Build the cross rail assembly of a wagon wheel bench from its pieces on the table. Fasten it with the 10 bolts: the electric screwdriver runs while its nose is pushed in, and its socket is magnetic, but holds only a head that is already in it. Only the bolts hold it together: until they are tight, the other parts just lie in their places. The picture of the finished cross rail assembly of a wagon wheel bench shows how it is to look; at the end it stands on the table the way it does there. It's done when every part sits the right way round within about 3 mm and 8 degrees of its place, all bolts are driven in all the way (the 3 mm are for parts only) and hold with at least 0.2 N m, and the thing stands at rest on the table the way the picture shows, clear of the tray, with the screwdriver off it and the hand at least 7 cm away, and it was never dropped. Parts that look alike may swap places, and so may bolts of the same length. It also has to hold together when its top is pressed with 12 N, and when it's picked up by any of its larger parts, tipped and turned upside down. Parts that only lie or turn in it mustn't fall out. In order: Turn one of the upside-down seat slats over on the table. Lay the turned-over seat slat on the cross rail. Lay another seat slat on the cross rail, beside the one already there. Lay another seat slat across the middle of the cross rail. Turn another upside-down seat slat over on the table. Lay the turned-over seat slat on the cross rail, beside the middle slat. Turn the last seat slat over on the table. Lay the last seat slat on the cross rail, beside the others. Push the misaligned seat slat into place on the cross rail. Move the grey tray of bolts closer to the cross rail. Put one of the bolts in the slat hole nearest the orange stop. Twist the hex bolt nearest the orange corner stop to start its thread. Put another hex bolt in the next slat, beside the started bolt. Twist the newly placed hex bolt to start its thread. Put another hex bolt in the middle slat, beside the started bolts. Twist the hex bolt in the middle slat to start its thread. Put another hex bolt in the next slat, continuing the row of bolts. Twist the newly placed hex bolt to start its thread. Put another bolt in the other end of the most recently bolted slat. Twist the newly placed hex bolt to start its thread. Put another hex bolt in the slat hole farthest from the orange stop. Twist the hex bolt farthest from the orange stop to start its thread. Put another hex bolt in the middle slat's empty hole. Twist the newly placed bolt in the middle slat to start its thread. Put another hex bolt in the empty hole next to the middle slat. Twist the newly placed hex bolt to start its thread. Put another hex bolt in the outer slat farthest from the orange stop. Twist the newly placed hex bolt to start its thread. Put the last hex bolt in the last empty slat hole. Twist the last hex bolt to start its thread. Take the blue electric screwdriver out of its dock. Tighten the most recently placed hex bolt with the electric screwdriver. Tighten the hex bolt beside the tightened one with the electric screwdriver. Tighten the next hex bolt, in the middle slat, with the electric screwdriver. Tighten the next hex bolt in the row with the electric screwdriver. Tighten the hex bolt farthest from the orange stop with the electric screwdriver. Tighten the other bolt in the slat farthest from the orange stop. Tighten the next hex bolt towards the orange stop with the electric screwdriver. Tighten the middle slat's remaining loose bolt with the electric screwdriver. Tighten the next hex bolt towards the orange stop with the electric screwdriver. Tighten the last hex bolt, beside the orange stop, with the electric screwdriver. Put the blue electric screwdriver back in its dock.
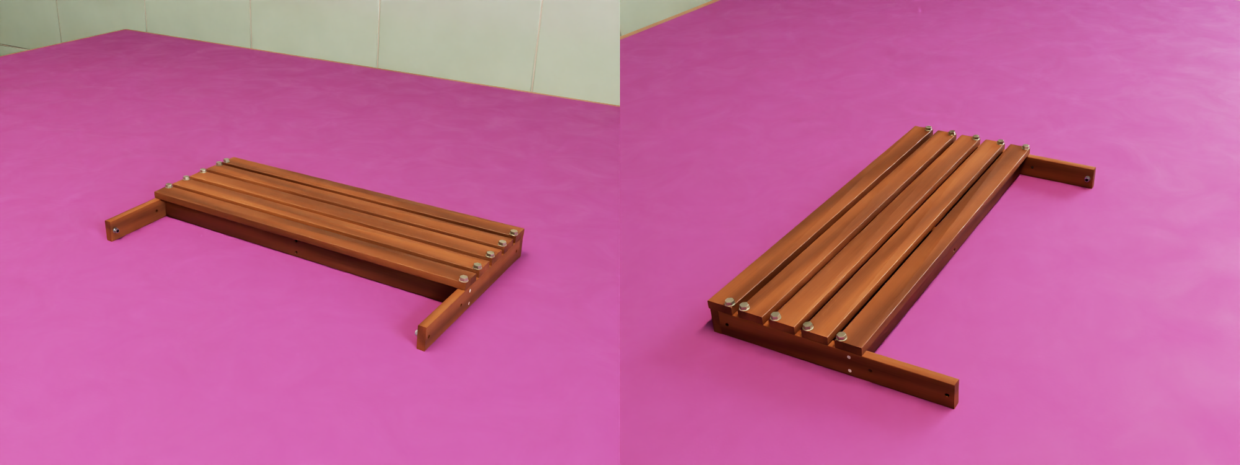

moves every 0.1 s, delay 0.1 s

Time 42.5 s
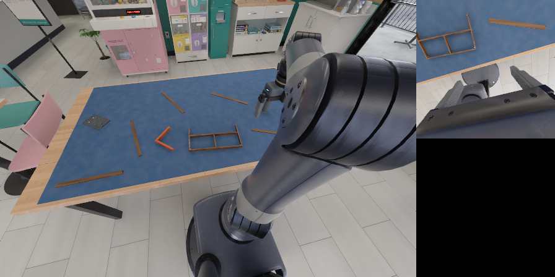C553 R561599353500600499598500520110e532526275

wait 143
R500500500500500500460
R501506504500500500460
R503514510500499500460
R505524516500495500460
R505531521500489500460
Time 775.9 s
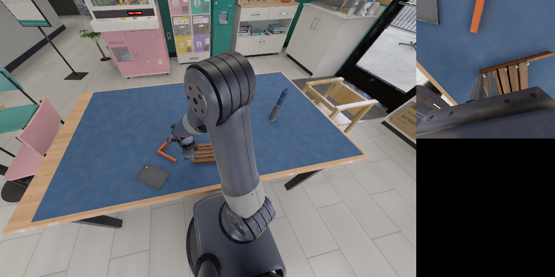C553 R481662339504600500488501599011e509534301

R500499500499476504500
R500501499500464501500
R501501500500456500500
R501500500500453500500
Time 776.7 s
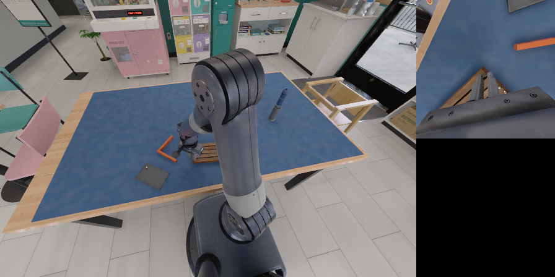C553 R481663339500600500402500521011e510534301

R501500500500455500500
R501500500500462500500
R500500499500473500500
R500500500500487500500
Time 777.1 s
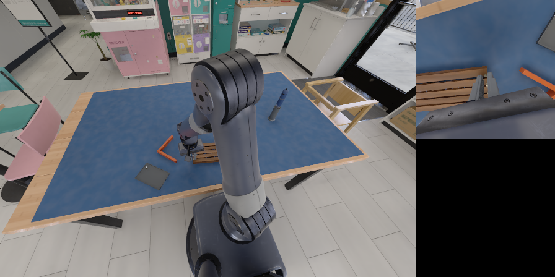C553 R481663339501600499406500465011e509534302

R501499500
hold
hold
hold
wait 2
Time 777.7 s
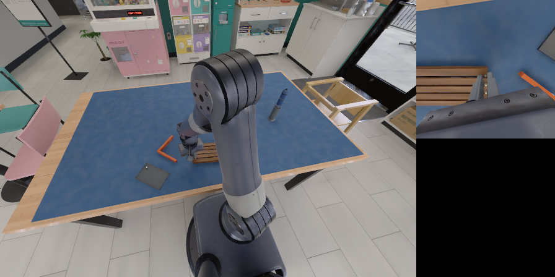C553 R481663339501600499407500462011e509534302

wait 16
R501500500501500501500
R501502499503501504500
R501503499504502506500
R500503499504502506500
R500503499504502505500
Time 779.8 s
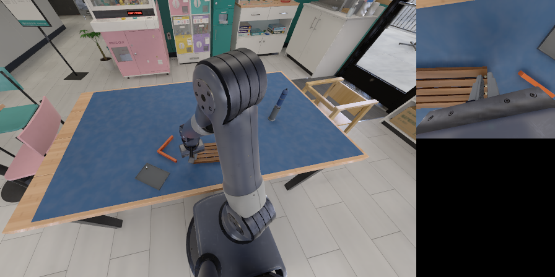C553 R482664339494600503407496464011e511533301

hold
R501500500
R501500500500500501500
R501500500500500501496
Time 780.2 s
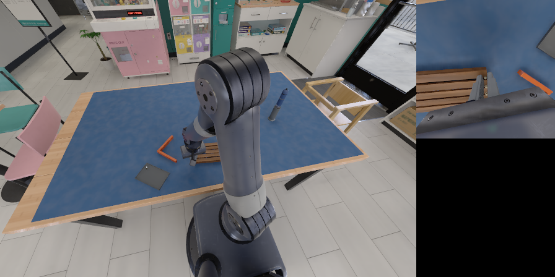C553 R481665339491599506407494465011e511533301

hold
R500499500500500500497
R500499500500500500497
hold
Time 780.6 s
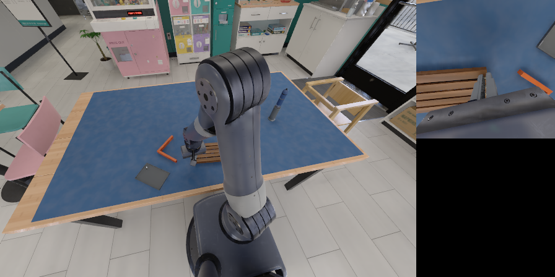C553 R481665339490599506407493465006e511533301

R501500499
R501500499499500499500
R500500500498499497500
R500501500496498495500
